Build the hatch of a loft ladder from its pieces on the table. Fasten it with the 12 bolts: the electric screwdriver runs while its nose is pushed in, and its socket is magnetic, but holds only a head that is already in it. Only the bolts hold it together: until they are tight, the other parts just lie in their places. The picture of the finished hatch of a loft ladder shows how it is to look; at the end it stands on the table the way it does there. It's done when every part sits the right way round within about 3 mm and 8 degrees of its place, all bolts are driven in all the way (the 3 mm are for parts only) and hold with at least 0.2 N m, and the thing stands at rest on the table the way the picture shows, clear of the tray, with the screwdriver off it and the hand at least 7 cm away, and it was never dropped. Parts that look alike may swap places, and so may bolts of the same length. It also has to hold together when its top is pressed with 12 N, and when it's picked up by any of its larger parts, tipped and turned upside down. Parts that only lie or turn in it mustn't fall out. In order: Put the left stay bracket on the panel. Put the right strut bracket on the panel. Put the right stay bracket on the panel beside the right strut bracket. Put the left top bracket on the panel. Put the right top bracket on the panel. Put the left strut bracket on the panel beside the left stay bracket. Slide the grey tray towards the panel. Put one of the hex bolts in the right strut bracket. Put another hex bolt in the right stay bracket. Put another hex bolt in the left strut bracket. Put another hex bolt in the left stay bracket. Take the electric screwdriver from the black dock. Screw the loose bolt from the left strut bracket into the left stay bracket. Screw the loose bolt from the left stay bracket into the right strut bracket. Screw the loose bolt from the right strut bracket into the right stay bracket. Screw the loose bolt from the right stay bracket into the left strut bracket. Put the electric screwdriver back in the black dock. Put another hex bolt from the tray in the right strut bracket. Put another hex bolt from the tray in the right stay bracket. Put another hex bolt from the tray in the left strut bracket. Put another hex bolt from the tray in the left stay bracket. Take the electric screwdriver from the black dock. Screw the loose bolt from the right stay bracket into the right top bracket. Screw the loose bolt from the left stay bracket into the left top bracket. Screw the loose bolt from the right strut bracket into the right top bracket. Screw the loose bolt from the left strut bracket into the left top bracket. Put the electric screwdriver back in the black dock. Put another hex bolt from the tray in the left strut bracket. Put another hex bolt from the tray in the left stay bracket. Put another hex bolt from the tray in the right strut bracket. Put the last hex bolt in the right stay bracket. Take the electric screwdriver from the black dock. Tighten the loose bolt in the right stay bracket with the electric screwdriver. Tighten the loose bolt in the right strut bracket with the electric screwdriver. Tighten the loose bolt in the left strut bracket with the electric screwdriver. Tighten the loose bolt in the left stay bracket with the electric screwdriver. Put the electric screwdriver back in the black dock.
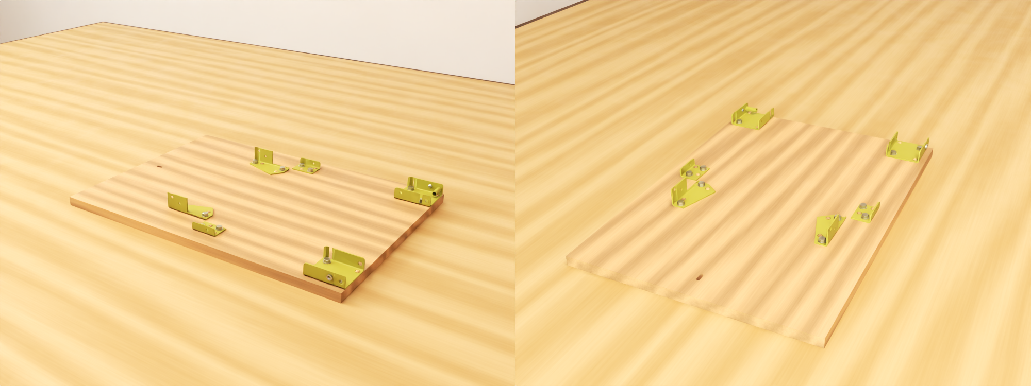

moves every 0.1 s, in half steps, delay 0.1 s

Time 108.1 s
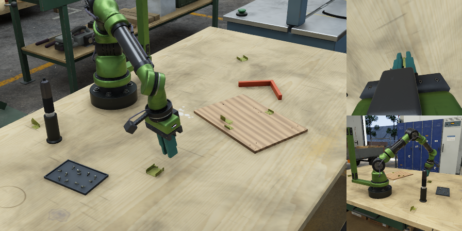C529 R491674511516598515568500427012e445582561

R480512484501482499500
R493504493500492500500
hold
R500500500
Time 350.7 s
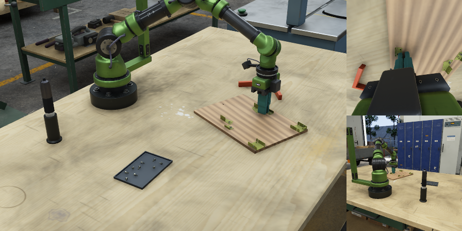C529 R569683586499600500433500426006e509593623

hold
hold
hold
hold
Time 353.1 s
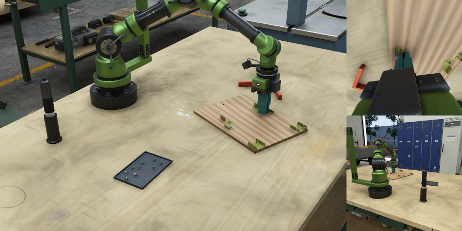C529 R569683586499600500433500426006e509593623

hold
R500500500500500500515
R500500500500500500505
hold
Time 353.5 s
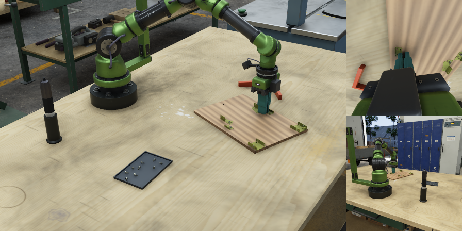C529 R569683586499600500433500426006e509593623

hold
hold
hold
hold
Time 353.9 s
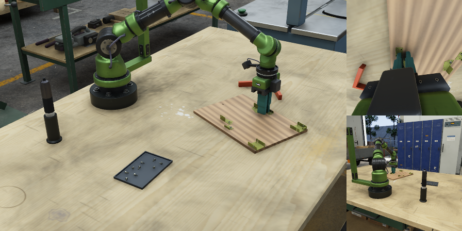C529 R569683586500600500433500425011e509593623

hold
hold
R499498499
R499496499
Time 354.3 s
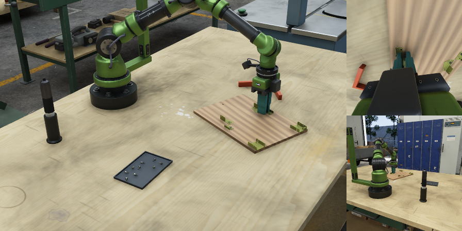C529 R569683586500600500433500426012e509593623

R500488500
R500480500
R491472489499498499500
R478468474499496499500
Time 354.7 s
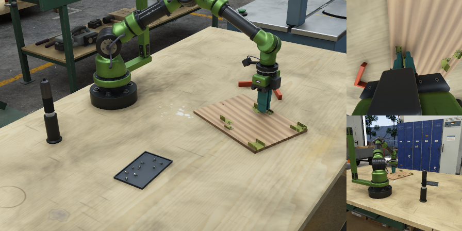C529 R569680586500600500433500425011e508592623

R462470453497492497500
R448476438497488497500
R438486431498486496500
R434494430497486494500e472466474
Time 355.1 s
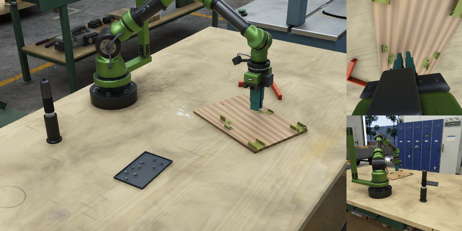C529 R560674575502600498439500421011e503585619

R427498432496486496500
R423500433496486496500
R424502435497486494500
R427502437497486494500
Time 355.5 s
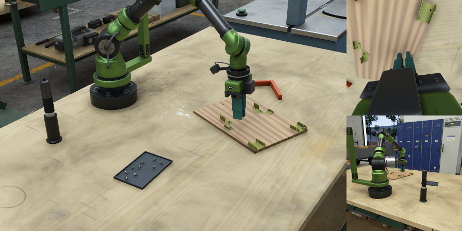C529 R544673560507600496448500415011e496577613

R427500437496486496500
R424500437497486497500
R419500438498486496500
R417498439497486494500e462484462
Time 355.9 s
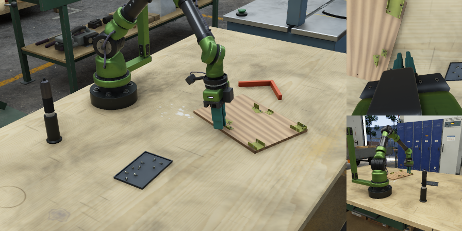C529 R527674546511599495457500409011e488572604

R416496443497486494500
R416496446497486494500
R418498447497486494500
R418500450498486496500
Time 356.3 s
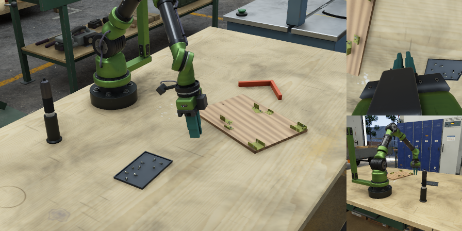C529 R509673533517598494467500405011e478569595

R414500455500484494500
R412500456498484493500
R412506459497486494500
R418514464498486496500e469510463
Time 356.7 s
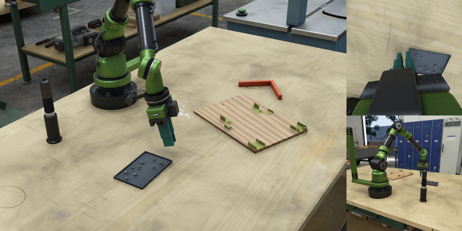C529 R490673523522597495479500402011e468568586

R430520470498488496500
R445522476500490497500
R467516488
R486508495499498499500
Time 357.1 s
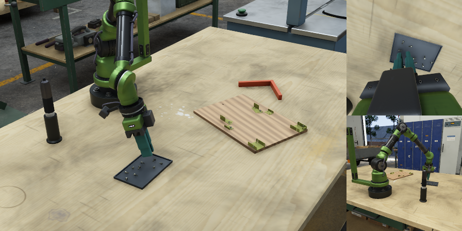C529 R476677517525597497487500401011e462570578

R496502499
R500500500500500500500
hold
hold
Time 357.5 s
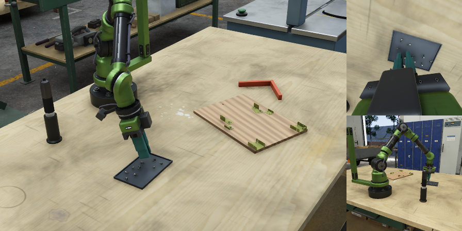C529 R475678517525597496487500401011e461571577

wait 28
R499502501500500494500
R499504501500500489500
R499506501498500479500
R501508501496500466500
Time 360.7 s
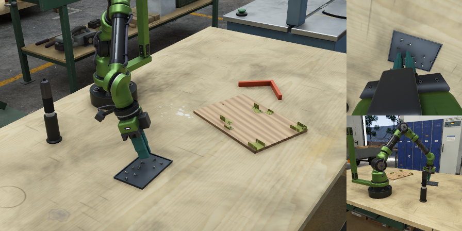C529 R475678517529596496487500401011e459571577

R499506501494500459500
R497506500496500458500
R497508500494500459500
R497510503496500463500
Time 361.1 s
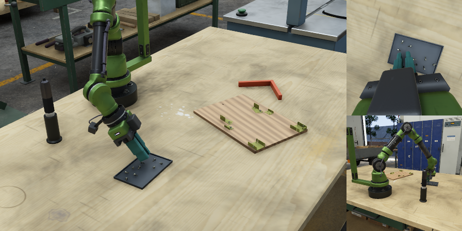C529 R474680517555583493487500401011e447572571

R497510500496502475500
R499510499497502486500
R500510500498500493500
R500508500
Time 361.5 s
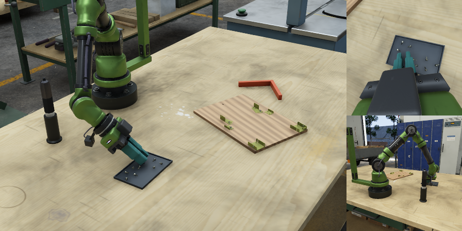C529 R474682517570571490486500401011e439577566

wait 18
R499506501501500501489
hold
hold
hold
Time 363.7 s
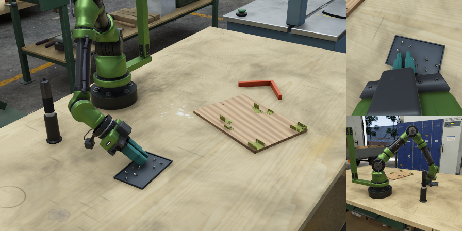C529 R474682517572569490486500401011e438578565

hold
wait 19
R500504503
R500502503
R500498503
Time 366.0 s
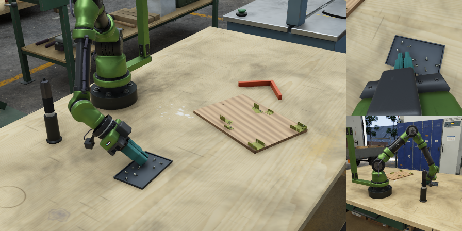C529 R474682517572569490486500401006e438578565

R501490501
R510478504500506503500
R529466510502514507500
R549460515502524513500
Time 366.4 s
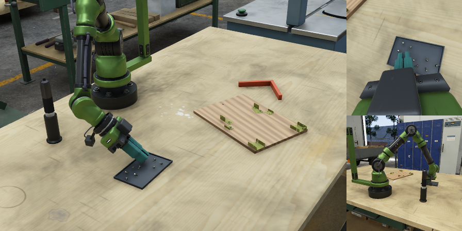C529 R475680518571570489484500401006e439575568

R567464522503534514500
R580474529505540515500
R586488531508544518500
R583498531509542517500
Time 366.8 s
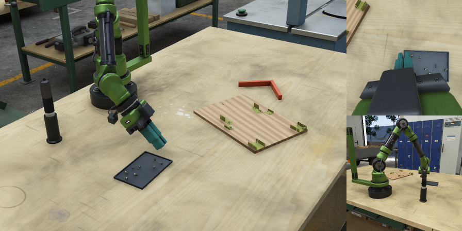C529 R489673522559577476461500408006e449565582

R573502530509536514500
R563502526509532511500e559498539
R559502525507530510500
R556502525509528508500
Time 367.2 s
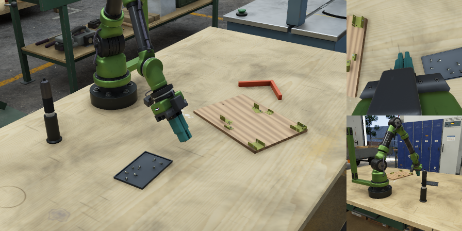C529 R505673529541585467437500422006e461563591

R552500524507528507500
R553500525509528508500
R563500535512534508500e586530572
R572500543514538508500
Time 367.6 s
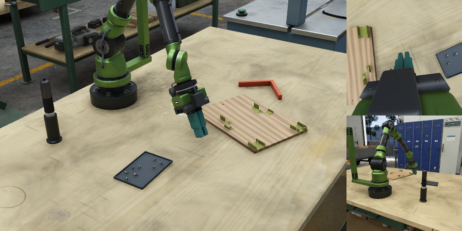C529 R517673534528589465422500437006e478566603

R578502548514542508500
R584504554514544508500
R583506558519546506500
R578504560520546505500
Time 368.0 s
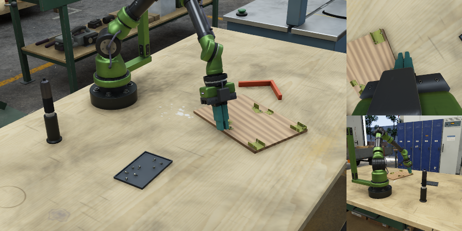C529 R534673545512594469407500463006e496577621

R577504564520546502500
R579504568518546501500
R574504567520544499500
R573504566521544498500
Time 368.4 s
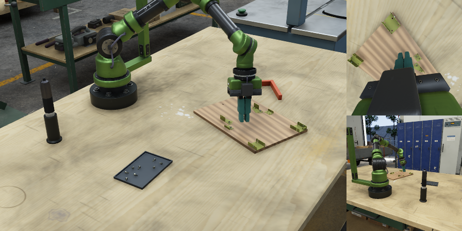C529 R551674558500598481400499498006e506590627

R569508567521544495500e524544498
R566514570520544494500
R557520565517538494500
R546522554514532494500
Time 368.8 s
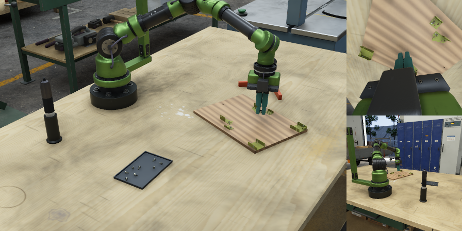C529 R566676573498600496405500531006e512599627

R531518537508520494500
R516510518503510497500
R506504505
hold
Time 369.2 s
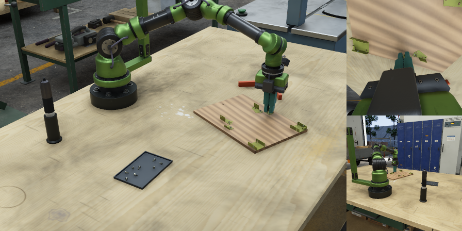C529 R573680582501600503411500546006e513604627

R500500500501500499500
hold
hold
hold
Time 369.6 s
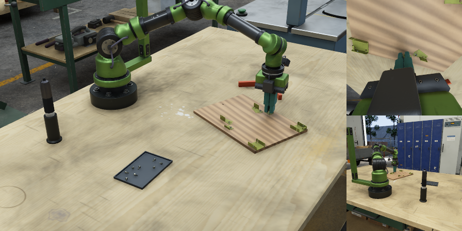C529 R574680582502600503412500547006e513604627

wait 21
R500502500
R499508499
R497512497
R499512499
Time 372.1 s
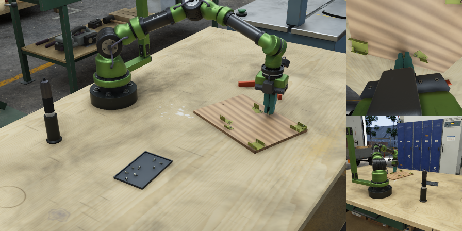C529 R573681582502600503411500547006e513604627

R500508500
R500504500
R500502500
R500504500
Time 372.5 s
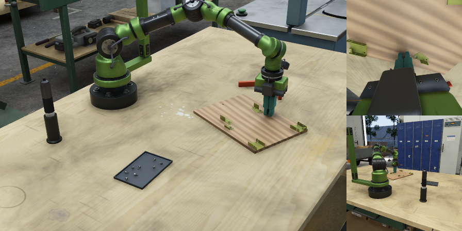C529 R573682581502600503411500547006e514605627

R499504499
R499504499
hold
hold
hold
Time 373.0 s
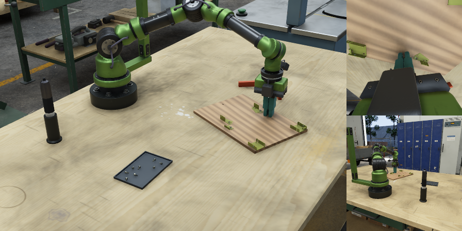C529 R573683581502600503411500547006e514605627

hold
hold
hold
hold
hold
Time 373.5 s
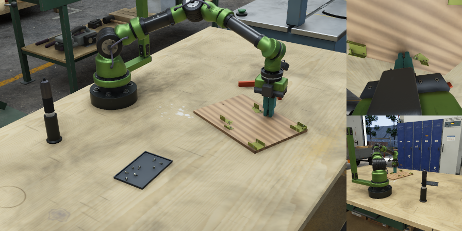C529 R573683581502600503411500547006e514605627

hold
hold
hold
hold
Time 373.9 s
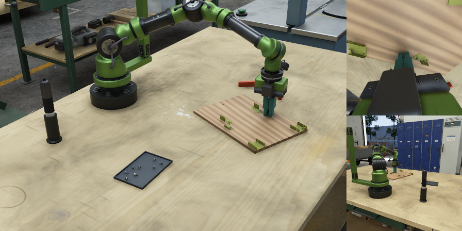C529 R573683581502600503411500547006e514605627

hold
hold
hold
hold
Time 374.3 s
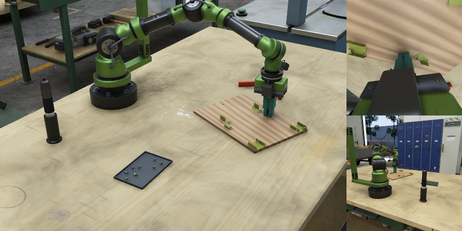C529 R573683581502600503411500547006e514605627

hold
hold
hold
hold
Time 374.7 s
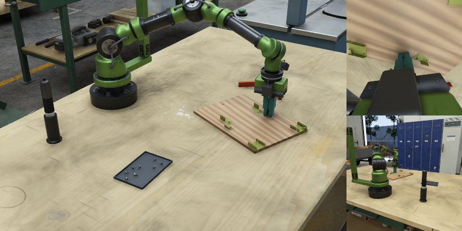C529 R573683581502600503411500547006e514605627

hold
hold
hold
hold
